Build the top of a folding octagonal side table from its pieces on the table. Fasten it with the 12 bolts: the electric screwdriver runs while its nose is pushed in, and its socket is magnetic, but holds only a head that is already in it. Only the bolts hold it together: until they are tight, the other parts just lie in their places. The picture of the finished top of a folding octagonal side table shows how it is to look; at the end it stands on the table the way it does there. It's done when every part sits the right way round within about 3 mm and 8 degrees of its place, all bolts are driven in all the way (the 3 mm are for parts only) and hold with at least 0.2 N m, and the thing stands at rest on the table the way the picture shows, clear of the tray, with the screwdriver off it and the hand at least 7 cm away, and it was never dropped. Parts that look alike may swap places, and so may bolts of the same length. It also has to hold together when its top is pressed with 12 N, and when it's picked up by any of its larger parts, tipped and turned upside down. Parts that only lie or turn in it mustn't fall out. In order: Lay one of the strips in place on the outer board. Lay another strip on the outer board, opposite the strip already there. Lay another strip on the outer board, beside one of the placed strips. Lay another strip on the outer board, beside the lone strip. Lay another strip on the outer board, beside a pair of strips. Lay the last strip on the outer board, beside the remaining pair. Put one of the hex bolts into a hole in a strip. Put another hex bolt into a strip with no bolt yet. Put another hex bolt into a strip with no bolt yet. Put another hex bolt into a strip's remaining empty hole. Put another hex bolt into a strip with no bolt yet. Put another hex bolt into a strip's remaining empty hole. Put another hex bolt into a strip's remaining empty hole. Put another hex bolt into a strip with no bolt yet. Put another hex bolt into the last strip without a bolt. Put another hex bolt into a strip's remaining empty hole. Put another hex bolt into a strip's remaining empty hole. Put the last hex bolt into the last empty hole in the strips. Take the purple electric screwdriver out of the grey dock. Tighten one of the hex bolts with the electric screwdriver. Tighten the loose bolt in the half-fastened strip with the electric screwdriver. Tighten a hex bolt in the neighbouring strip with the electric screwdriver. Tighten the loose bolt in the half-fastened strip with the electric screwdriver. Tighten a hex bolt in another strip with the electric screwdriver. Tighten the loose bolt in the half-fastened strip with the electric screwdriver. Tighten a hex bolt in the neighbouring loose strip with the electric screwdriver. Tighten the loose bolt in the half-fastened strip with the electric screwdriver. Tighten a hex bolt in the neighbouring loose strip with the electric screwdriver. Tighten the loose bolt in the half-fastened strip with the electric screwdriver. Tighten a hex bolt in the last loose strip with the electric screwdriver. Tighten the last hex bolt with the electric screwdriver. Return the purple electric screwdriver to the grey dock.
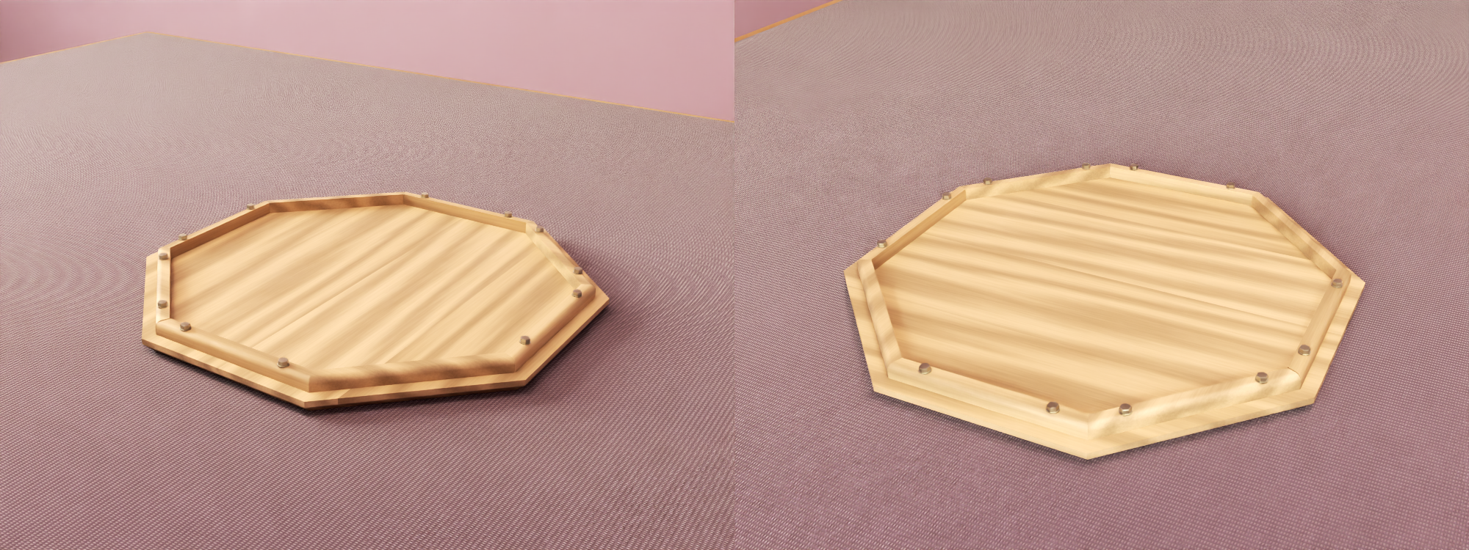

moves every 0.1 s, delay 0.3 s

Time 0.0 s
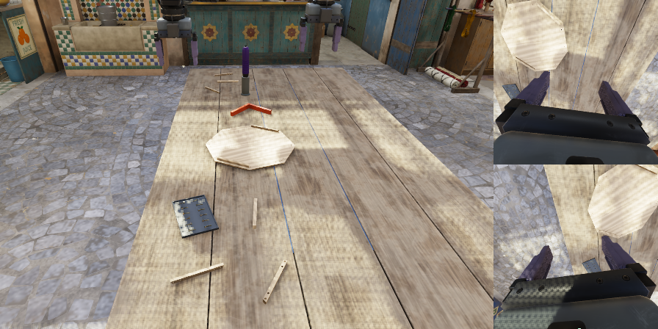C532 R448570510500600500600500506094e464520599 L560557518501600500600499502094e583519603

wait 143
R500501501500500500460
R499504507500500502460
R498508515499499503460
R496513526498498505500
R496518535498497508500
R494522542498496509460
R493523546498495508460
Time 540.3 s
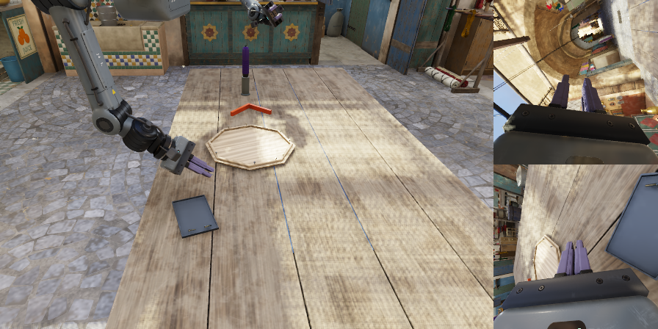C532 R479627445577562513458565437006e407509438 L532543605505479402563577487026e478513719

R510498510512513505500
R510498510512513505500
R511499510512513505500
R511500511512513505500
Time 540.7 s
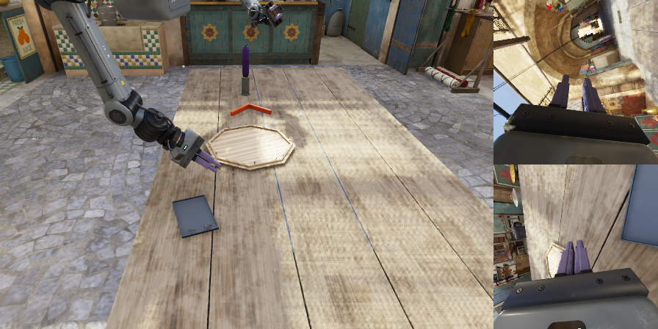C532 R483625449574566510442571460006e407506438 L532543605505479402563577487026e478513719

R510500512512513505500
R510499512511513505500
R510500512511513505500
R510500512511513505500
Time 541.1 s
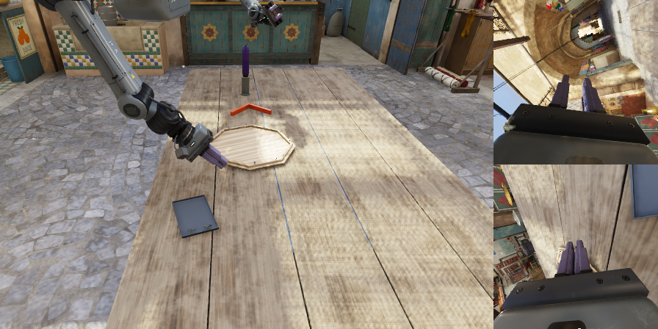C532 R488625454571570507431571487006e407506438 L532543605505479402563577487026e478513719

R510500511511514505500
R511499512511514505500
R511499513511513506500
R512500513511513506500
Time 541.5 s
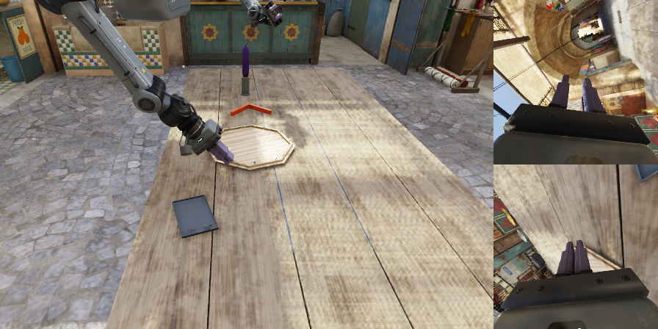C532 R492625459567574505426566514006e408507438 L532543605505479402563577487026e478513719

R512500513511514506500
R513500513511515506500
R513500513510514506500
R513500513509514506500
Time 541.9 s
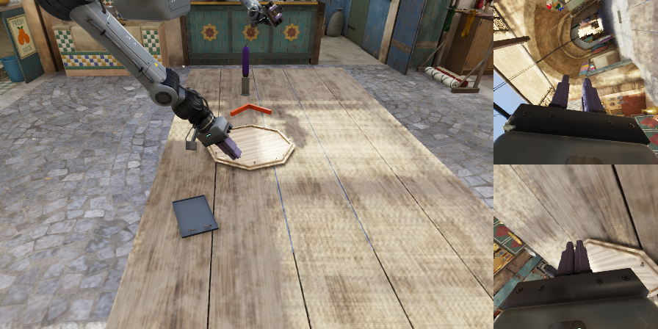C532 R497625465561579505427554541006e409510438 L532543605505479402563577487026e478512719

R512500514509515506500
R512500515509515506500
R513500516509515506500
R514500516509515506500
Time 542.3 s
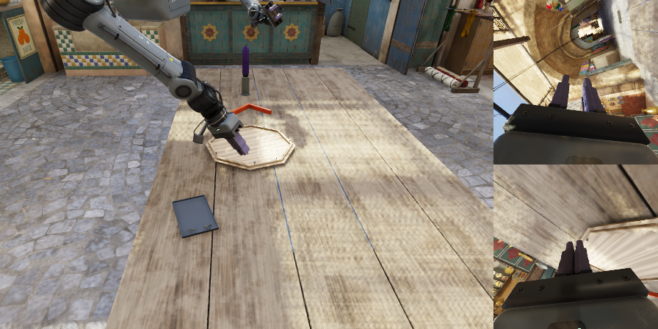C532 R503625470555583504434540564006e412515438 L532543605505479402563577487026e478513719

R515500517508515506500
R515500517507516506500
R515499518507516505500
R516498519507516505500e524518507
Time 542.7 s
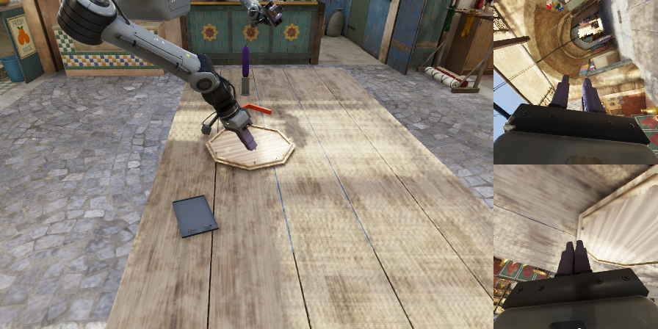C532 R509625478548588504449525582006e418522439 L532543605505479402563577487026e478513719

R517500519506517506500
R519501519505517505500
R518503521504517504500
R518504521503518503500
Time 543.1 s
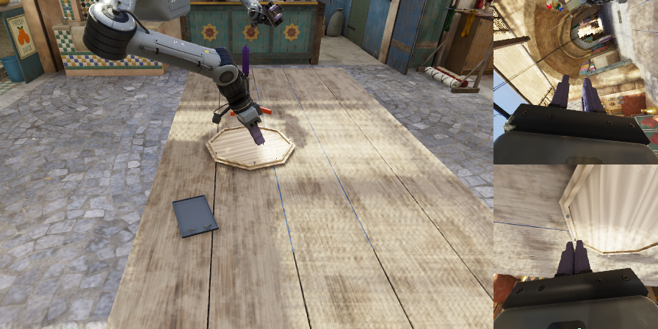C532 R516625486542591502470512595006e426531442 L532543605505479402563577487026e478513719

R520506521502519502500
R522507522502519501500
R522509522501518499500
R522510522500518497500
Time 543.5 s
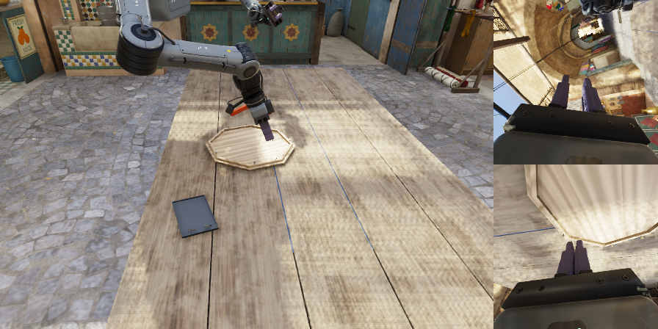C532 R524626494537593497496505600006e439542448 L532543605505479402563577487026e478513719

R521511521500517496500
R521511520500516495500
R516509515499512495500
R510506510499507496500
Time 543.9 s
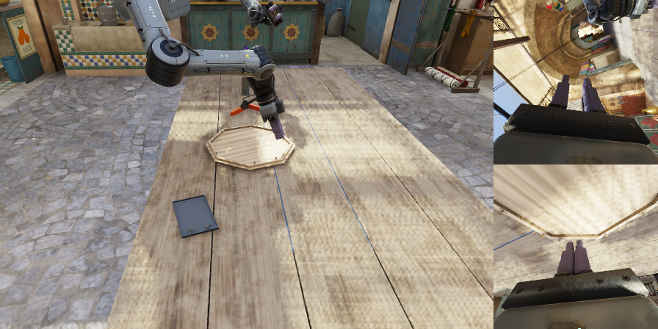C532 R534630504537592488524503597006e452552459 L532543605505479402563577487026e478513719

R506503505500504497500
R503501501
hold
R500500501500500500500
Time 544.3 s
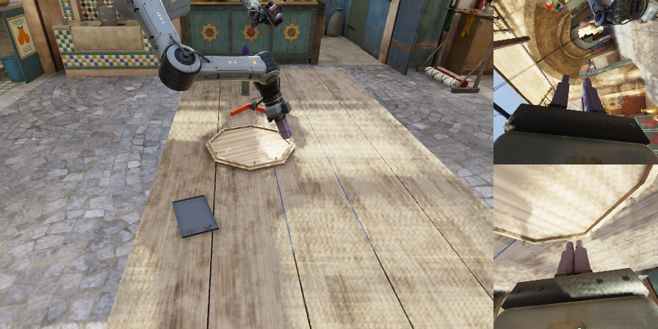C532 R540634510540590481540502592006e457558468 L532543605505479402563577487026e478513719

hold
hold
hold
hold
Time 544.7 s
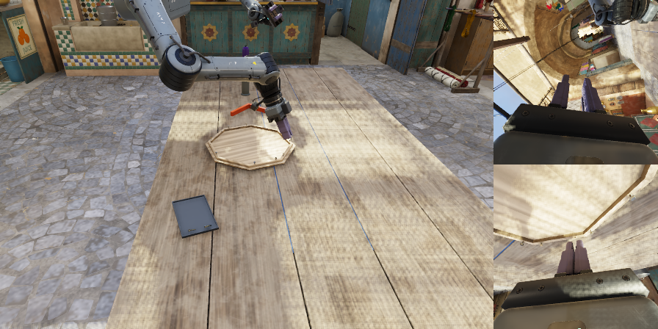C532 R541634510540589481541501591006e457559469 L532543605505479402563577487026e478513719

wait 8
R500501500
R500503500
R499505500
R499506500
R499506500
R500505500
R500505500
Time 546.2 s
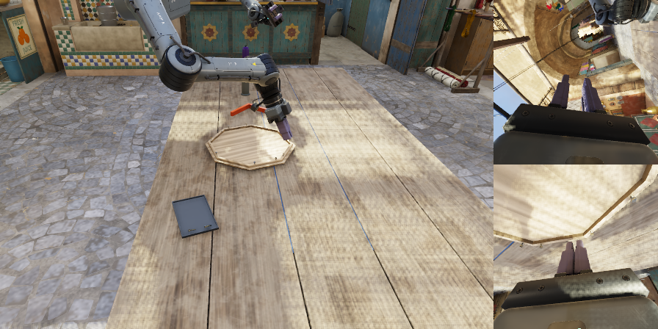C532 R541635510540589481541501591006e457559469 L532543605505479402563577487026e478513719

R499505501
R499504501e502498499
R500503500
R501501499
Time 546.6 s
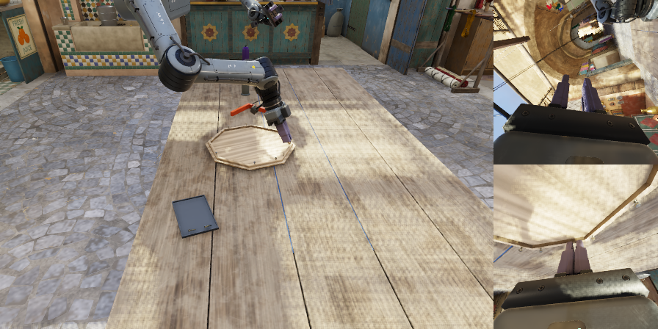C532 R540638510540589481541501591006e457559469 L532543605505479402563577487026e478513719

R500502500
hold
hold
hold
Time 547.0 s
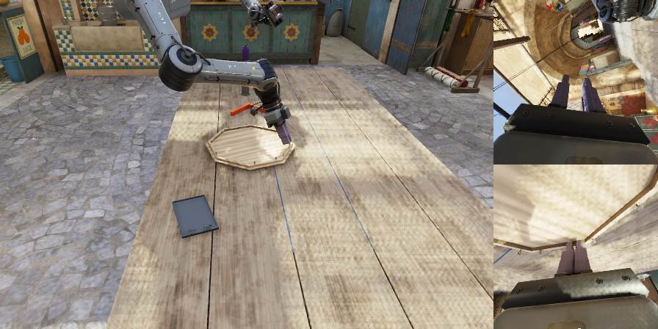C532 R540639510540589481541501591006e458559469 L532543605505479402563577487026e478513719

R500501500
hold
R500501500
R500501500
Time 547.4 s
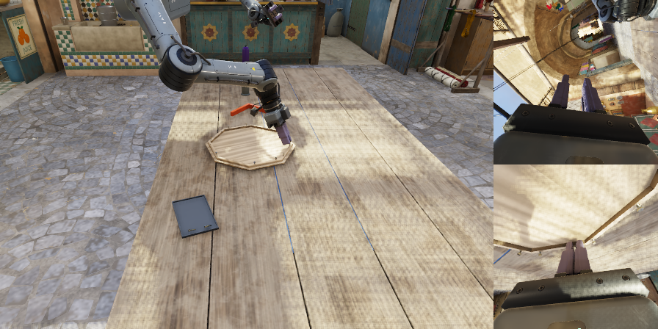C532 R540639510540589481540501591006e458559469 L532543605505479402563577487026e478513719

R500501500
R500501500
R500501500
R500501500
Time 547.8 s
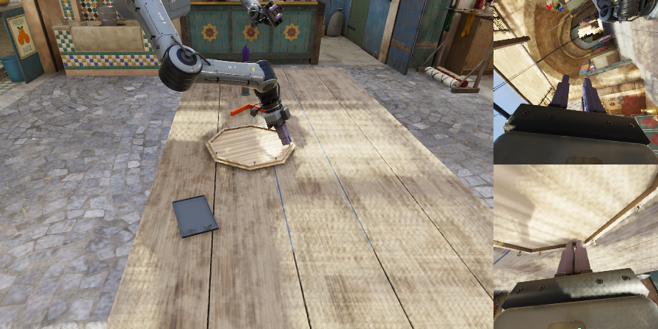C532 R540640510540589481540501591006e458559469 L532543605505479402563577487026e478513719

R500502500
R500503500
R500503500
R499503500
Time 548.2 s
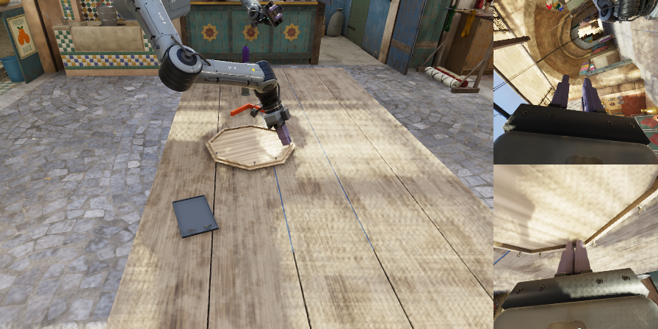C532 R540640510540589481540501591006e458559469 L532543605505479402563577487026e478513719

R499502500500500500514
R500501500500500500510
hold
hold
